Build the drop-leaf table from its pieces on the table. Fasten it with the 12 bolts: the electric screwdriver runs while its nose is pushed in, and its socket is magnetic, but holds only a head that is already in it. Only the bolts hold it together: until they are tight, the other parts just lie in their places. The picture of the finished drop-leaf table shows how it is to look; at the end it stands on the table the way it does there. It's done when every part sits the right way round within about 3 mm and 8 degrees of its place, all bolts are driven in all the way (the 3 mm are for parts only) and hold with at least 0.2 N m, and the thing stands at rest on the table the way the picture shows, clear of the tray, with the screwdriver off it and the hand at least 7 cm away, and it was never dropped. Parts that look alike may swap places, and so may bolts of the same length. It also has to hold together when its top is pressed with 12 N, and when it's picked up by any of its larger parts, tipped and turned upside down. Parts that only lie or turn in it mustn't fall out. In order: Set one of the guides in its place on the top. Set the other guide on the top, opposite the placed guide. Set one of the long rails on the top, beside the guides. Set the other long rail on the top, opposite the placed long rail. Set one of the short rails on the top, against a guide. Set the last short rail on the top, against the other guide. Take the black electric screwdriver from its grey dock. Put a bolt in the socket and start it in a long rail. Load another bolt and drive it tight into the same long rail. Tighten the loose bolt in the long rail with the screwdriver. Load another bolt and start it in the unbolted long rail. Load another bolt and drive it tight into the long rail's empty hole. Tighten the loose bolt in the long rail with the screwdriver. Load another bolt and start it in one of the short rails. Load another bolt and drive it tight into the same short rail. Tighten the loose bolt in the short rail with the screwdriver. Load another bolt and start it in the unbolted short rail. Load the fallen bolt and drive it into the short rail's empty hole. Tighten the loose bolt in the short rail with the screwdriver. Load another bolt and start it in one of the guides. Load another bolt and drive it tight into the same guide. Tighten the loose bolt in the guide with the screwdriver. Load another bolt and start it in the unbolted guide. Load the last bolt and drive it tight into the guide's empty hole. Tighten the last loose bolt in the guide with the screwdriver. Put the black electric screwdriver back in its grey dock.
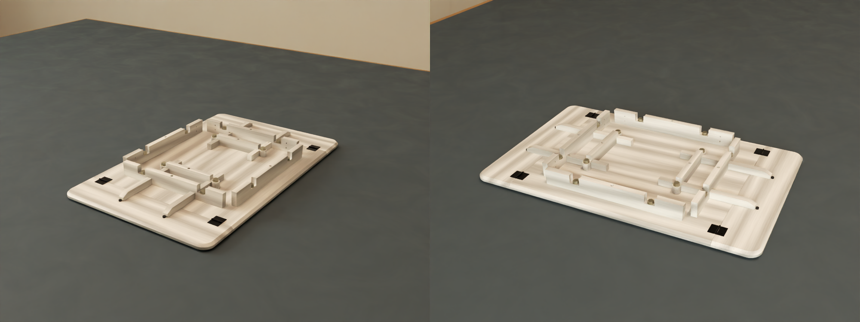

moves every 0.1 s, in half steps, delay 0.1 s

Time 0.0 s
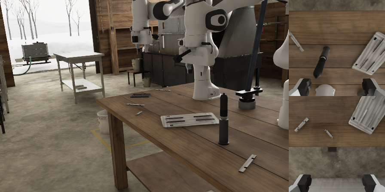C514 R498536652501600500546500411080e591469727 L555554542501600500456500590080e667469571

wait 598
R500506500503498499500
R497516501503496499460
R493536502506492496460
R490554505511486493460
R487576506516482491463
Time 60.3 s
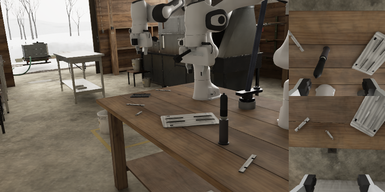C514 R497541653503600504550502413058e589469726 L555554542501600500456500590080e667469571

R485586507516478491500
R484594509517476489500
R483594511517476487500
R483592511517476487500
R484594509517478487500
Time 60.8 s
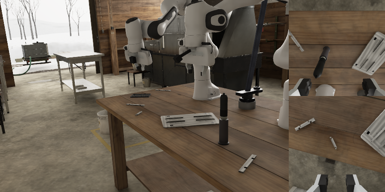C514 R493565655511597520568508427028e576473717 L555554542501600500456501590080e667469571

R485594507518478485500
R485596507516478485500
R485596507514478484500
R486596510515478482500
R486596510515478482500
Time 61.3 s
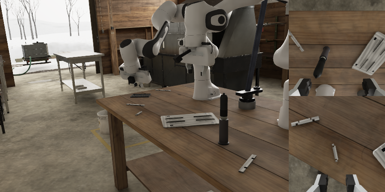C514 R488590657518591538583507444028e561484707 L555554542501600500456501590080e667469571

R484594509514480484500
R485586505512482485500
R490578505509486486500
R492564504507492492500
R497552501503496497500
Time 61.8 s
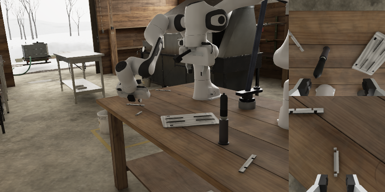C514 R485613659524582551591499459028e548500698 L555554542501600500456501590080e667469571

R498534499
R500520500
R500510500500500500500
hold
hold
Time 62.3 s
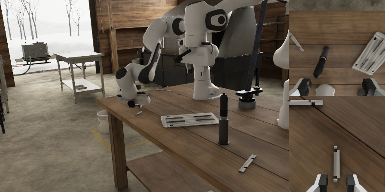C514 R485620659524582552591499460028e545505695 L555554542501600500456500590080e667469571

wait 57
R499502502
R499506502
R500514500
R501520498
R500526500
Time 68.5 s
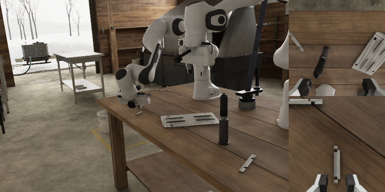C514 R485621659524582552591499460028e544506695 L555554542501600500456500590080e667469571

R498530499
R500532500
R500526500
R500520500
R500514500
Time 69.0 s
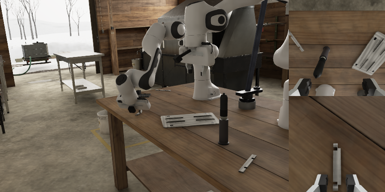C514 R485629659524582552591499460028e542510693 L555554542501600500456500590080e667469571

R501508498
R500504500
R500502500
R500502500
R500502500502500501500
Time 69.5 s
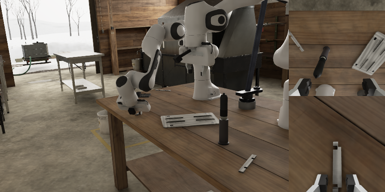C514 R484631659524582552591499460028e542512693 L555554542501600500456500590080e667469571

hold
hold
hold
R500500500500500500472
hold
hold
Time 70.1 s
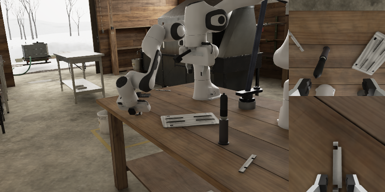C514 R484631659524581553591499460027e542512693 L555554542501600500456500590080e667469571

hold
hold
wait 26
R500494500 L500502504502494501500
R500488500 L502504511506484502460
R501474498 L502508524512468502460
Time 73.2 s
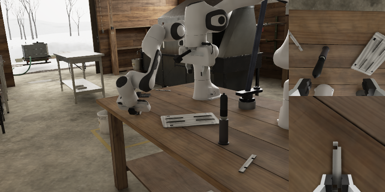C514 R484630659524581553591499460013e542512693 L555555543501600501453499588080e667469571

R503464499 L502510535518452502460
R508454495495504502500 L505514544525440503460
R519452488490512505500 L507518551528430500460
R537452475480524508500 L508520554531426497500
R554456463473534509500 L505520555534426494500
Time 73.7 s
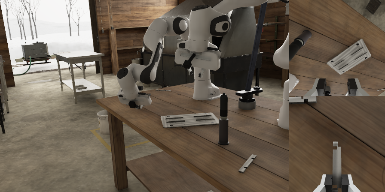C514 R488620657525585547589500454013e545504696 L556559554494598520415485551026e669469572

R569456451464542510500 L506518553536428490500
R578458444460550509500 L505518555537430486500
R581458443458554504500 L507518556539432482500
R583458443458554497500 L508518554540434479500
R582454445460554494500 L508518554539436474500
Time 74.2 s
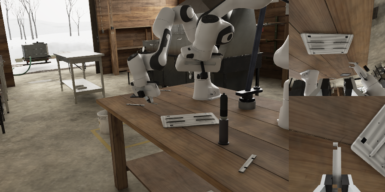C514 R507609643529595505562485423013e557487705 L558564569484588544402492481022e671468574

R581452443461554490500 L505518555542438473500
R581454443461552484500 L505520555543440469500
R584454441461550479500 L508520552545442465500
R585454444460550475500 L508518554545446464500
R582456445462546471500 L507518556545448464500
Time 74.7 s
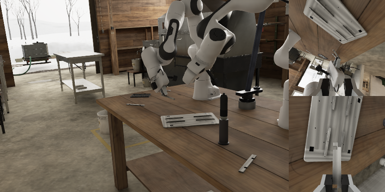C514 R529596628532584457516450415013e572476713 L560569583476573564432535435022e670469574

R576460449465540468500 L503520555540456466500
R566462454469534469500 L498524551535466470500
R551470466475524476500 L492528550525478479500
R534482476483514483500 L490530550515486488500
R517492487491506490500 L488530545507494494500
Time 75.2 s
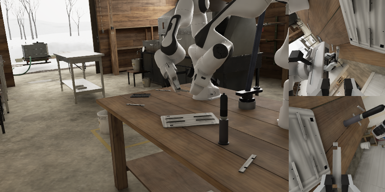C514 R546587617531560426476430433013e582473715 L559575597471558576469569435022e665469574

R507496494497502497500 L486528538
L487520529
L493512519
L497506509
hold
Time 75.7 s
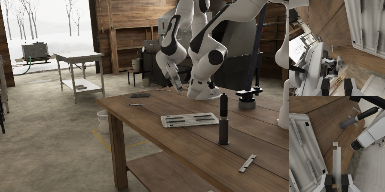C514 R548586615531557424473429435013e582473715 L556581605471557576471571436022e658471575

L500500500
hold
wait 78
L499502502
L499504504
L497506508501502503500
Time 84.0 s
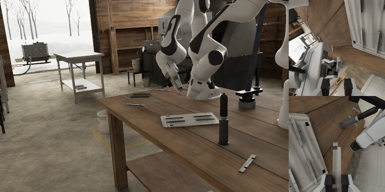C514 R548586615531557424473429435013e582473715 L556581605470557576471571436022e657471575

L496510511
L494516515501504503500
L492518516503504503500
L492516516503504503500
L494514515503504503500
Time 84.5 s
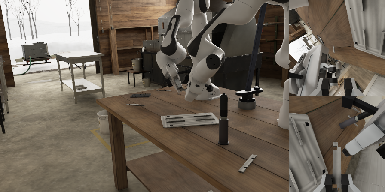C514 R548586615531558424473429435013e582473715 L555585609471555578468571438022e653473574

L495510513
L497508508
L497502503499500502500
hold
L500500500
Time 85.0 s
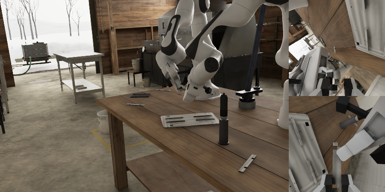C514 R548586615531557424473429435013e582473715 L554587611471554579465571439022e650474574

L500500500500500500478
hold
hold
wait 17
R500500500500500500515
hold
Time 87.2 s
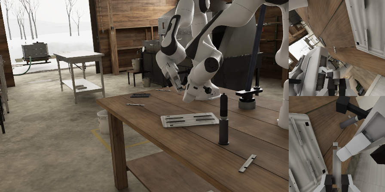C514 R548586615531558424473429435013e582473715 L554586611471554579465571439006e650474574

hold
hold
hold
hold
R499498504
R497494508
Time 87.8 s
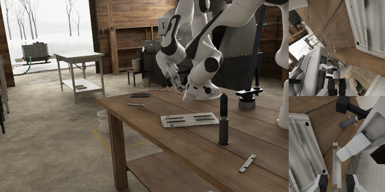C514 R548586615531557424473429435028e582473715 L554587611471554579465571439006e650474574

R494490515
R492484523
R486478533
R483472541
R481476546
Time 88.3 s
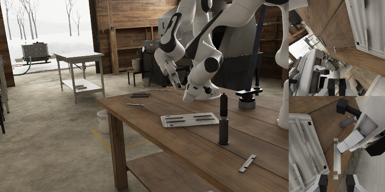C514 R545582621530558424473429435028e587471718 L554587611471554579465571439006e650474574

R479482546
R480488544 L500502500499502502500
R483494534 L500506500497504503500
R490498522 L496514500492512510500
L492524504484522520500
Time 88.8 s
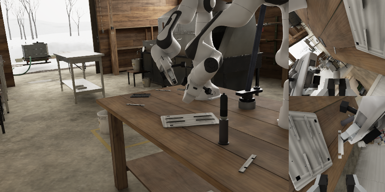C514 R541578632530558424473429435028e594469723 L553587611472555579462569438006e649474574

L488536504475534527500
L485546507469544533500
L480554508466552539500
L481556506466558541500
L483556506469560538500
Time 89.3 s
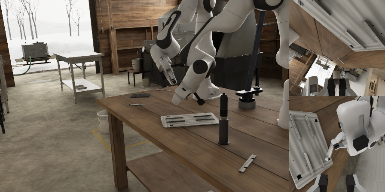C514 R540578633531558424473429435028e594469723 L549599612484567572422536449006e640479574

L483556506472560536500
L483558505476558531500
L488554504480548525500
L490550503485534518500
L495548502492520510500
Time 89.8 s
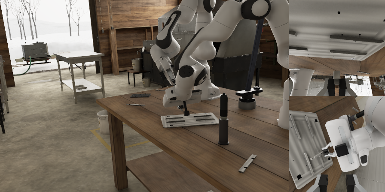C514 R540578633531558424473429435028e594469723 L545614614497580561400503492006e628488576

L497544501497508503500
L501538498499502502500
L500530500
L500522500
L500512500
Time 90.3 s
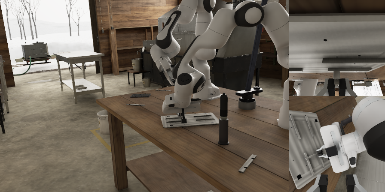C514 R540578633531558424473429435028e594469723 L545624614499581559400500499006e621494576

hold
hold
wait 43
L500502500
L498508499498500499500
L498510499
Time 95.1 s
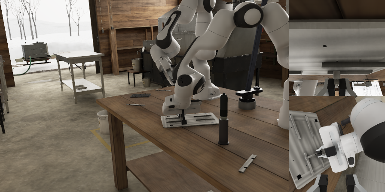C514 R540578633531558424473429435028e594469723 L545625614499581559400500498006e620495576

L500508500
L500506500
L500508500
L500508500
L500508500
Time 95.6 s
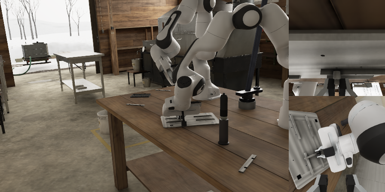C514 R540578633531558424473429435028e594469723 L545627614499581558400500498006e619496576

L500506500
L500506500
L500500500
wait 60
L498500499500500500514
L498500499500500500511
L500500500
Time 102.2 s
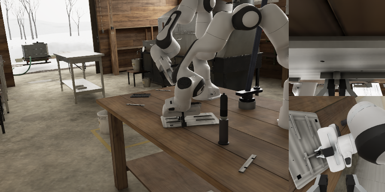C514 R540578633531558424473429435028e594469723 L545628614499581558400500498006e618497576

hold
hold
hold
L500496500
L500490500
L500480500
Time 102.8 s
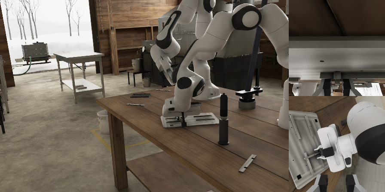C514 R540578633531558424473429435028e594469723 L545628614499581558400500498017e618497576

L500470500
L498462493
L497460480
L492466459500500500511
L486476439
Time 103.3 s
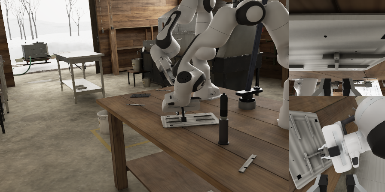C514 R540578633531557424473429435028e594469723 L544620612499581558400500498017e623492575

L483486419
L482492404
L482494398
L486496394501500498500
L489494396499498497500
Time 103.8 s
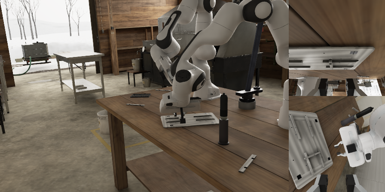C514 R540578633531558424473429435028e594469723 L540616590499581558400500498028e624491568

L491494397
L495492398498496499500
L500494397497492497500
L503490401495490496500
L508492403495490496500
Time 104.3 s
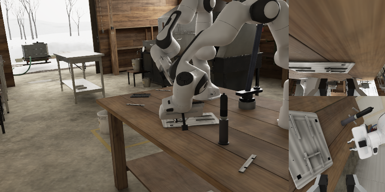C514 R540578633531558424473429435028e594469723 L539614562498582557400502495028e624493560

L515492401495488496500
L523492402493484495500
L528490402491480495500
L535488404489478494500
L545490408490476492500
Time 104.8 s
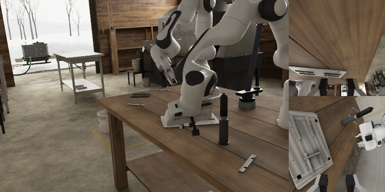C514 R540578633531557424473429435028e594469723 L543612536495586552402505482028e627492554

L550492412489474494500
L555494414489472494500
L559492422489470494500
L564494426489468494500
L570494432489468496500
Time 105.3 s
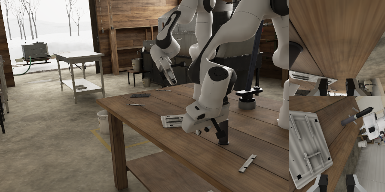C514 R540578633531557424473429435028e594469723 L557610513488590541410508457028e634487551

L574496438489468496500
L577498443491466497500
L581500447492464497500
L583498448492464499500
L586498453492464499500
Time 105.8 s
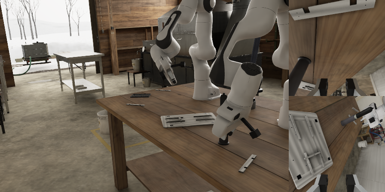C514 R540578633531557424473429435028e594469723 L577609496480594528429506430028e642482550

L589500456492464499500
L592502459493464502500
L595502463492464504500
L596502465494462504500
L597502468496462505500
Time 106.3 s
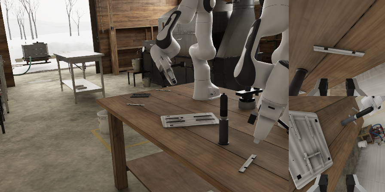C514 R540578633531557424473429435028e594469723 L601609484471595513456499410028e652477550

L599504468496462505500
L598504472497464508500
L597504474497464509500
L599504475498464510500
L599504479500464511500
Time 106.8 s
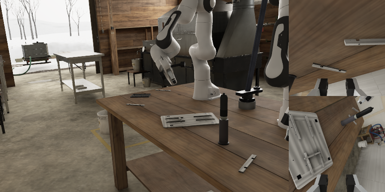C514 R540578633531557424473429435028e594469723 L628609476462593497490493401028e661475549

L599504479500466511500
L599506481500466513500
L598508483500466513500
L598508483501468513500
L595506484503468516500
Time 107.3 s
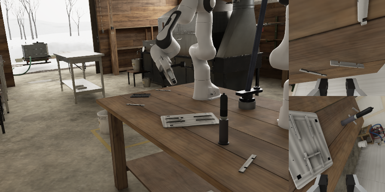C514 R540578633531557424473429435028e594469723 L654611471455588483524494403028e668474546

L590510486501472515500
L574518491501476513500
L553526494501482509500
L532530495500490504500
L516530497
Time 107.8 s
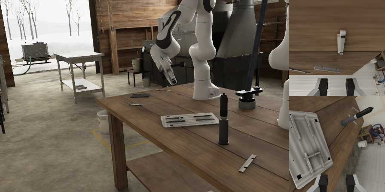C514 R540578633531557424473429435028e594469723 L675615468449582473546499411028e672477539

L504522500
L500512500
L500506500
L500502500
hold
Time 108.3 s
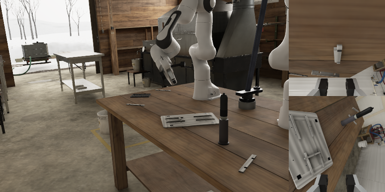C514 R540578633531558424473429435028e594469723 L677620468449582472547500412028e670480533

hold
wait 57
L500504500
L502510501
L502516501
L502520501e484516481
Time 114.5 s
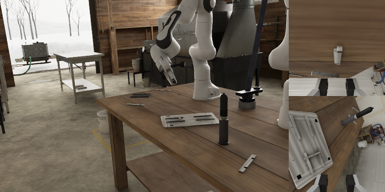C514 R540578633531558424473429435028e594469723 L677621468449582472548500412028e669481532

L502526501
L501530503
L504528501
L503524499
L503520499
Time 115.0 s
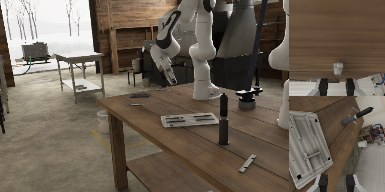C514 R540578633531558424473429435028e594469723 L678627468449582473547500412028e665485526

L500514500
L500508500
L500504500
L501504503
hold
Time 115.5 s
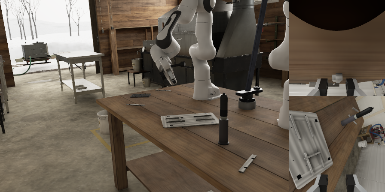C514 R540578633531558424473429435028e594469723 L678631468449582472547500412028e664488523

L500502500
hold
hold
L500500500499500502472
hold
hold
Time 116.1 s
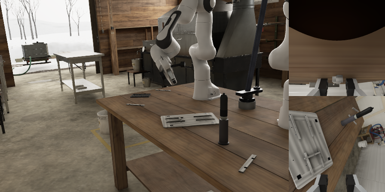C514 R540578633531558424473429435028e594469723 L678631468449581472547500412023e664488523

hold
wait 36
L500498500
R502494501 L500494500
R504488501500500500494 L500486500
R505484498 L500476500
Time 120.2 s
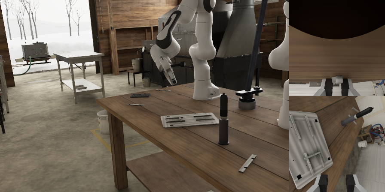C514 R540578633531557424473429435028e595469723 L678631468449581472547500412013e664488523

R508486490 L497464501
R515496478 L488456504503504499500
R518510468 L477454511505506498500
R518522462499500502500 L458458523510508495500
R513526464 L438462530513512494500
